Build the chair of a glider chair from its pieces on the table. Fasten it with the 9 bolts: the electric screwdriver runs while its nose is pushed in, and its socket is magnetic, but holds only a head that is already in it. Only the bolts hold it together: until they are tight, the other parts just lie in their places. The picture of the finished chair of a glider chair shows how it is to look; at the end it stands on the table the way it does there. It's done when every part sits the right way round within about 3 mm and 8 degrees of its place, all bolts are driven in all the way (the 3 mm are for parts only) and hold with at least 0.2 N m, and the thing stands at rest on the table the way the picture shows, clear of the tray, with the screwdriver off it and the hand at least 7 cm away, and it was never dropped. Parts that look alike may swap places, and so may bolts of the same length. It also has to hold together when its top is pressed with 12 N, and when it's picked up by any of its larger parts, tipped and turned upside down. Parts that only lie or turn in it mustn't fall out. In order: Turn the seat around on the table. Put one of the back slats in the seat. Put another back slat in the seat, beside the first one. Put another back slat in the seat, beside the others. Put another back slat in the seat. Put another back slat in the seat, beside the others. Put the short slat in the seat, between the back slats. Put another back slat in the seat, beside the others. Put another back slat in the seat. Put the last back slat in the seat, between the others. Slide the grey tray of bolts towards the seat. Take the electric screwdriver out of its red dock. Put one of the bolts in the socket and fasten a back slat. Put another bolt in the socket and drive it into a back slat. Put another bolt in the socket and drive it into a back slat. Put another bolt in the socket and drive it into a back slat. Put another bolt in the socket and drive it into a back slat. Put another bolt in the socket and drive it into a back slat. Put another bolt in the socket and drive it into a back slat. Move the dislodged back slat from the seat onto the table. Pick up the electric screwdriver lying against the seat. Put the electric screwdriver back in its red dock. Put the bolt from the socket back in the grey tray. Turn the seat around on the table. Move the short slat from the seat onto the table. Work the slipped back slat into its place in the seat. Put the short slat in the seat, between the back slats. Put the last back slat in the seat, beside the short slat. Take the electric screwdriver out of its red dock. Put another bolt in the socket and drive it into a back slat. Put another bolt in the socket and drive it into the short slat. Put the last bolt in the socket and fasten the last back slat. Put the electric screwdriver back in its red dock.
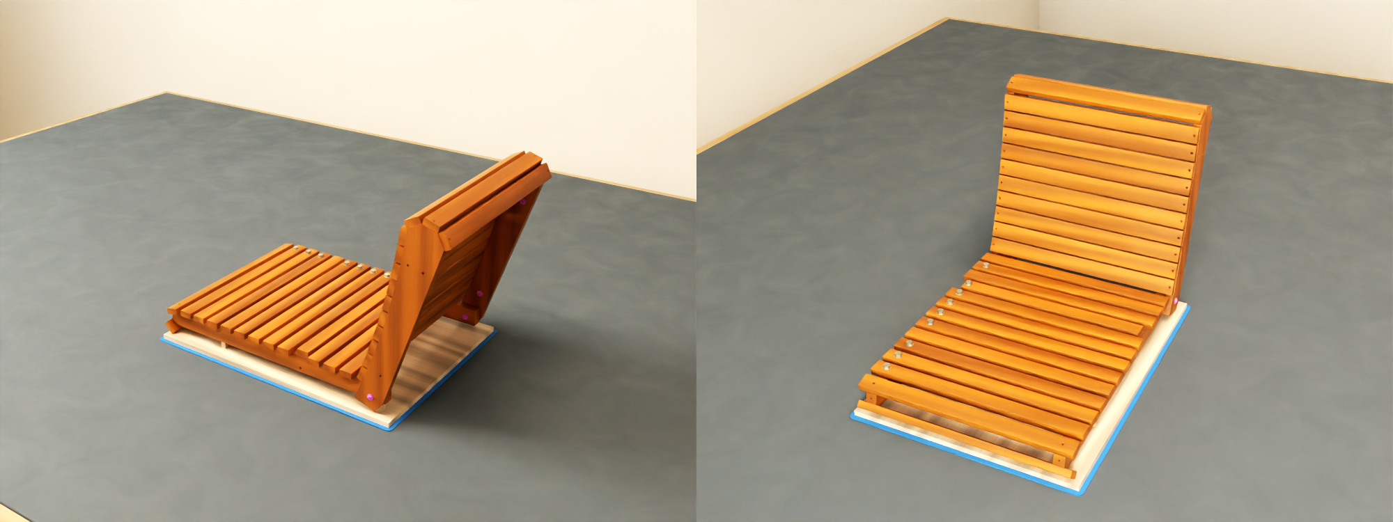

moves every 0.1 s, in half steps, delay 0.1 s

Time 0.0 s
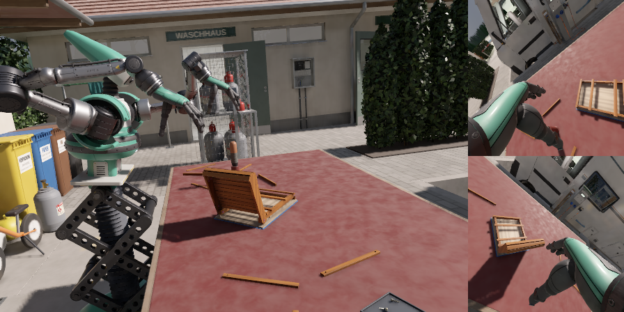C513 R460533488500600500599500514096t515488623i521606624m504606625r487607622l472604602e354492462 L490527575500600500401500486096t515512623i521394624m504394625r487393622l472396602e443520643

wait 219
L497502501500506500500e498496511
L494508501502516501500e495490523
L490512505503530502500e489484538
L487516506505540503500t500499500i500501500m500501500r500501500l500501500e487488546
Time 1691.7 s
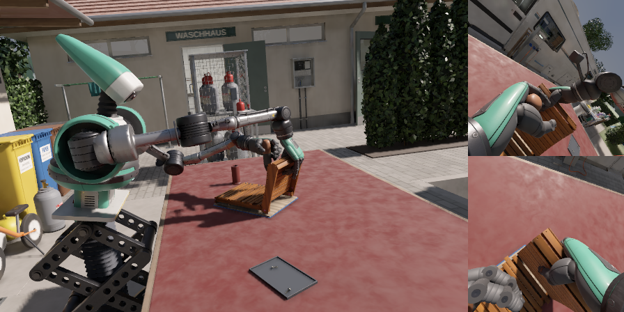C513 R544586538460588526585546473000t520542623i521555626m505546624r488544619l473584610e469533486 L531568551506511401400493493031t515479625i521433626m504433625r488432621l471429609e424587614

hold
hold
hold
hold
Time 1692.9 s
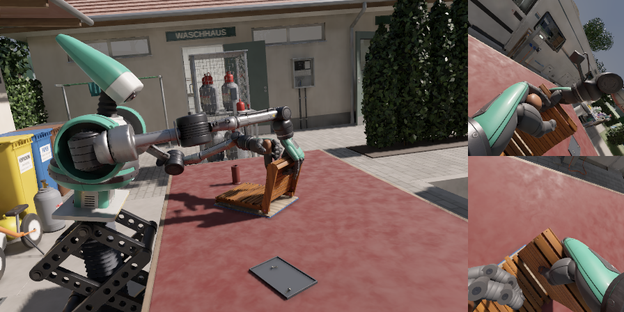C513 R544586537460588526584546472000t520542623i521555626m505546624r488544619l473584610e469533486 L532568551506511401401493493031t515479625i521433626m504433625r488432621l471429609e425586613

Rm500492494r500501500
Ri498477489m500490493
R500494500500500500500t498538477m500488492 L500504500499500502500t493489500i500495500m500495500r500495500l504494500
Rr500501500
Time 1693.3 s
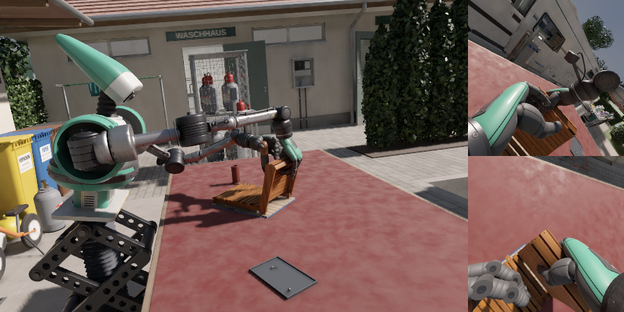C513 R542586538457586526582550473000t524543622i521554624m505550626r488544619l473584610e469534488 L532565550506515401400495493036t526484625i521433626m504433625r488432621l466432609e426585614

Rt497536478 Lt489498500
Ri497473487m500484492r501498499 L502516497489506502500t492501499r500499500
Rm499486491r501500500 L502516497
hold
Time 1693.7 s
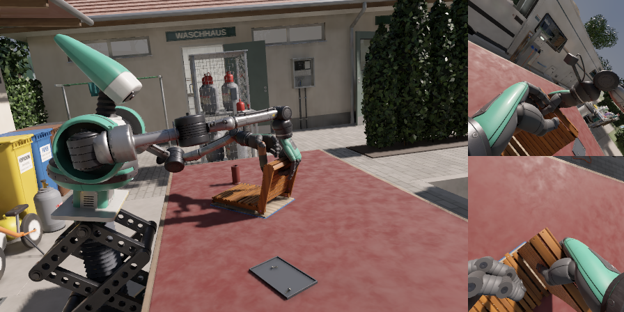C513 R540586537454584527580553471000t527544621i521555625m505551626r488545619l473584610e468534490 L532565551508518402401494490036t524478625i521428626m504428625r488427621l470426609e426584615

Rm501485491
Rm499486491
Rm499484491
Ri498473486m501486492
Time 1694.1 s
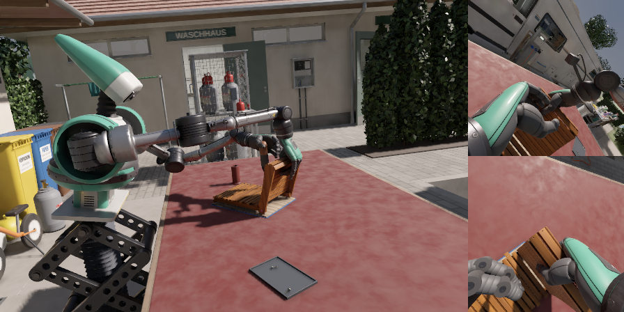C513 R541586537455585527581552472000t527544622i521555626m505550626r489546619l473584610e468534490 L532566551508517402401494491037t521480624i521428626m504428625r488427621l470426609e426584615

Rt495537478i498475487m502488492
Ri498474487m502486492
hold
Ri499475488
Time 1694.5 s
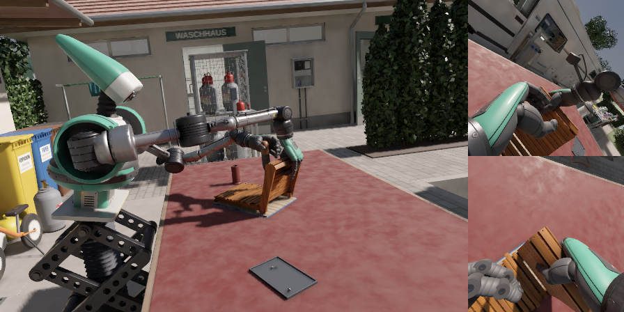C513 R542586537455585527581552472000t528545621i520554625m504550626r489546619l473584610e468534489 L532566551508516402401494491037t518480624i521428626m504428625r488427621l471425609e425585615

Rm500488492 Lt498499500
Rm500486491
Rm500488492
hold
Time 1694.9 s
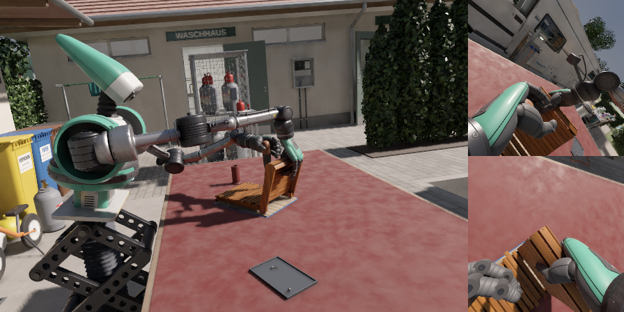C513 R542586537455585528581552471000t529545621i520554625m505550626r489546619l473584610e468534489 L532566551508515401401494491037t517480624i521428626m504428625r488427621l472425609e425585614

Rm501486492
hold
R502496511497496491500t494534479i499474487
Rt493535478i499475487
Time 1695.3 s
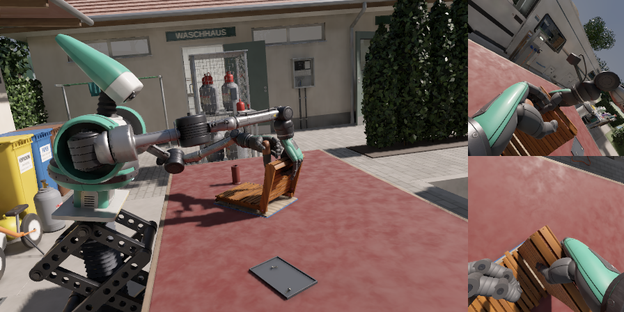C513 R542586537455585528581552472000t529545621i520554625m504549626r489546619l473584610e468534489 L532566551508515401401495491039t518481624i521428626m504428625r488427621l472425609e425585614

R503494509t494535478
hold
Ri498476488
hold
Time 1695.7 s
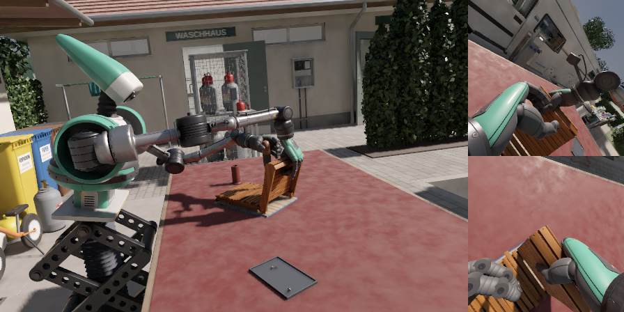C513 R542586537455585528581552471000t529545621i521554625m504549626r489546619l473584610e468534489 L532566551508515401401495491039t518482624i521428626m504428625r488427621l471425609e425585614

Rt493535478i498474487
Ri498475488
hold
Rt494535479
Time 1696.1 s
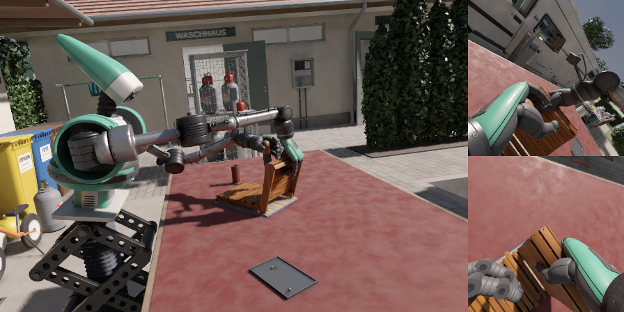C513 R542586537456585528581551472000t529545621i521554625m504549626r489546619l473584610e468534489 L532566551508515401400495492040t519482624i521428626m504428625r488427621l471426609e425585614

hold
hold
hold
Rm501488492
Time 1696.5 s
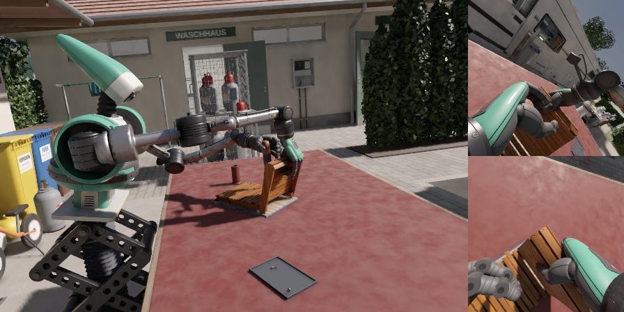C513 R542586537455585528580552471000t529545621i520554625m504550627r489546619l473584610e468534490 L532566551508515401400495491039t519482624i521428626m504428625r488427621l470426609e425585614

Rm501486491
Rt494535478
Rm502489492
R505498510m502486491
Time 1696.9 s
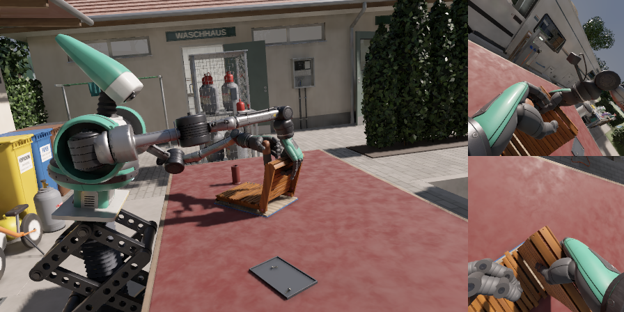C513 R542585536454584528580553472000t529545621i520554625m504550626r489546619l473584610e468534490 L532566551507515401400495492040t519483624i521428626m504428625r488427621l471426609e425585614

hold
Ri499474487m502487492
hold
Rm502486492
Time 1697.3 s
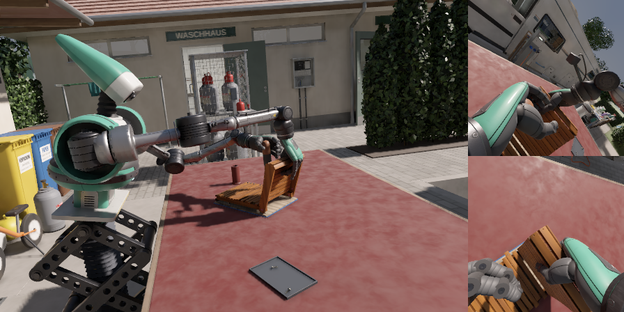C513 R542586537455585528581552472000t529545621i520554625m503549626r489546619l473584610e469534489 L532566551508515401400495492040t518483624i521428626m504428625r488427621l471426609e425585614

Rm502487492
hold
hold
hold
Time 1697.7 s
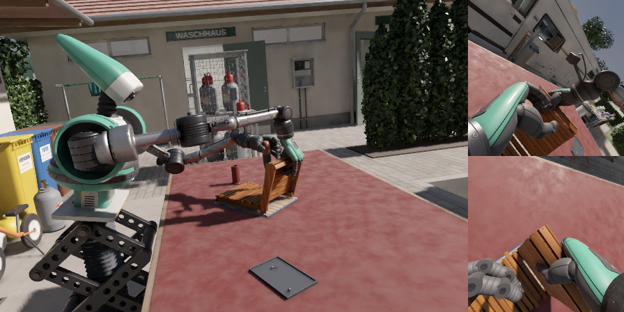C513 R542586537456586527581551472000t530544621i519553625m504549626r489546619l473584610e469534488 L532566551507515401400495492039t517482624i521428626m504428625r488427621l471425609e425585614

hold
hold
Rt492534479
hold
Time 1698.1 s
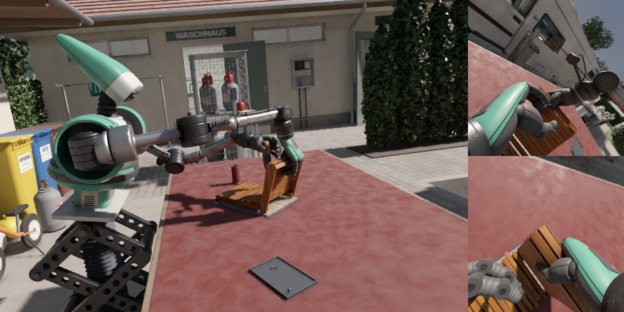C513 R542586537456586527582551472000t530546621i519553625m504548626r489546619l473584610e469534488 L532566551507515401400495492039t517482624i521428626m504428625r488427621l471425609e425585614

hold
Ri500475487
Ri500476488
Rt493535478m501489492r499500500
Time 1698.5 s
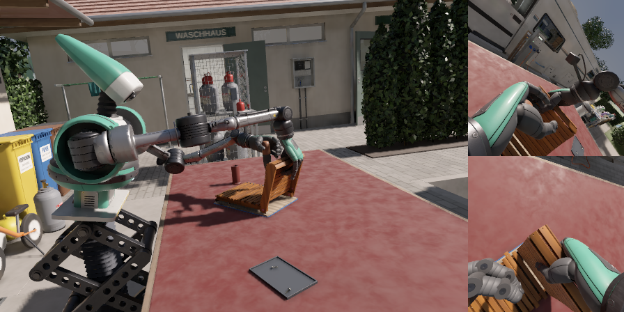C513 R542586537456586527582551472000t530545621i519553625m504549626r489546619l473584610e469534488 L532566551507515401400495492039t517482624i521428626m504428625r488427621l471425609e425585614

Rm502487491
Ri500475487m501487492
Rr500499500
Ri500476488
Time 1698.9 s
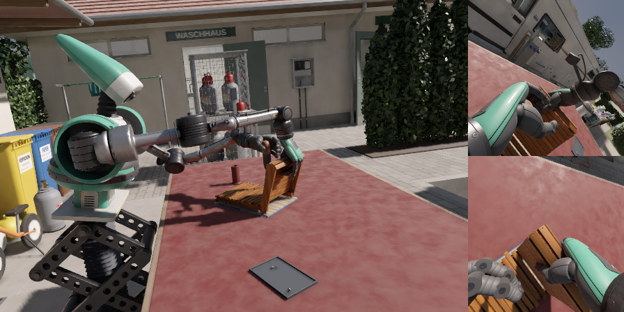C513 R542586537456585527581551472000t530545621i519553625m503549626r488546619l473584610e469534488 L532566551507516401400495492039t518482624i521428626m504428625r488427621l471425609e426585614

hold
Rr500499500
hold
Rt492535478
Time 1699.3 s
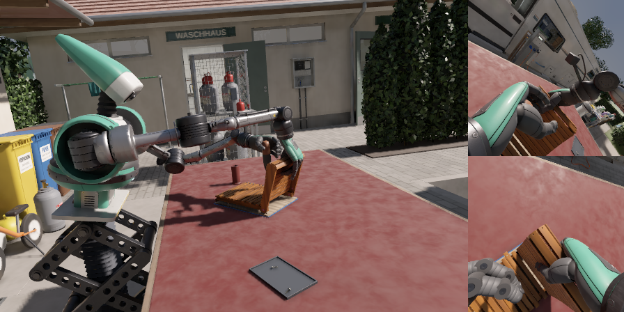C513 R542586537456586527582550472000t530545621i519553625m504548626r488545619l473584610e469534488 L532566551507515401400496492039t517482624i521428626m504428625r488427621l472425609e425585614

Rr500499500
hold
Rr501498499
hold
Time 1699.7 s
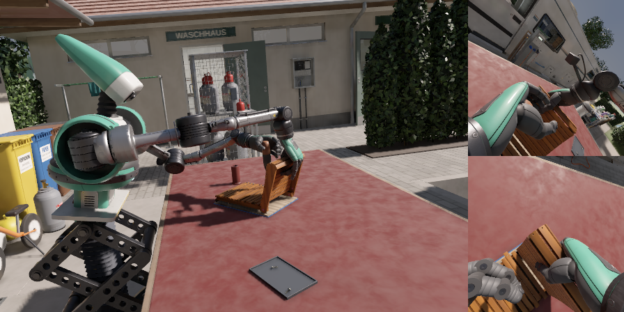C513 R542586537456586527582551472000t530545621i519553625m504548626r488544620l473584610e469534488 L532566551507515401400496492039t517482624i521428626m504428625r488427621l472425609e425585614

hold
hold
Rt494536478
hold
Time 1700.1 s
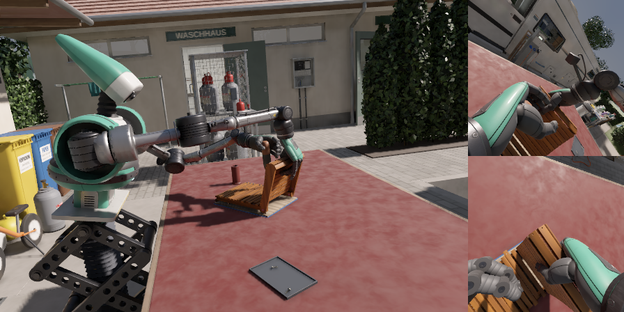C513 R542586536455585526581552472000t529545621i519553625m504549626r489543619l473584610e468534489 L532566551507516401400495492040t518482624i521428626m504428625r488427621l471426609e426585614

hold
Rr500501500
hold
Rm501488491r500502500
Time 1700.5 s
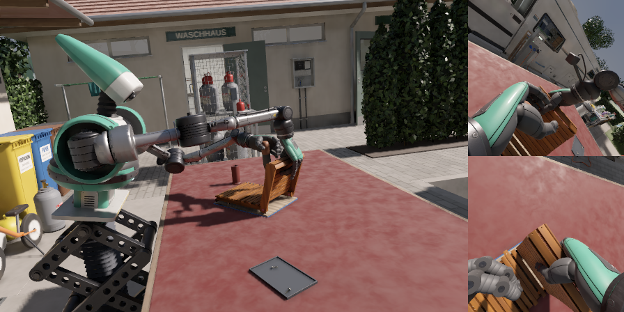C513 R542586536454585526581552472000t530545621i519553625m504550626r489544619l473584610e468534490 L532566551507516402400495492039t518482624i521428626m504428625r488427621l471426609e426585614

Rm502485491r499500500
hold
hold
hold
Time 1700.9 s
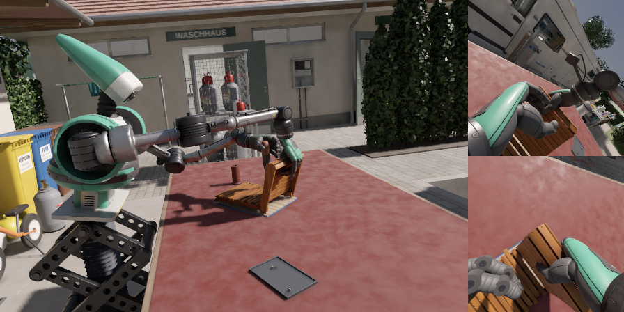C513 R541586537454585527580552472000t529545621i519554625m503549626r488545619l473584610e468534490 L532566551507516402400495492040t519483624i521428626m504428625r488427621l471426609e426585614

Rr501499500
Rm503486491
Rm503489491r500501500
Rm503486491r500499500
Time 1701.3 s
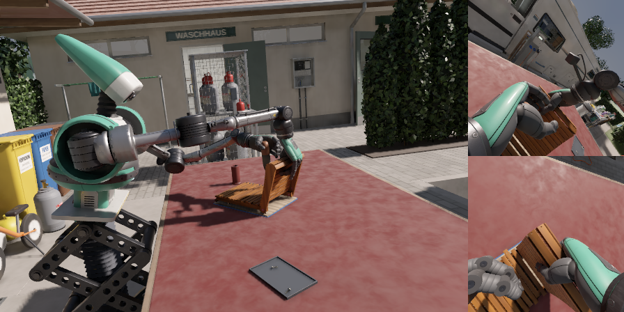C513 R542586537455585527581552472000t529545621i519554625m503549626r489544619l473584610e468534489 L532566551507516402400495492039t519482624i521428626m504428625r488427621l471426609e426585614

hold
Rm503488494
hold
Rm502488493r500499499
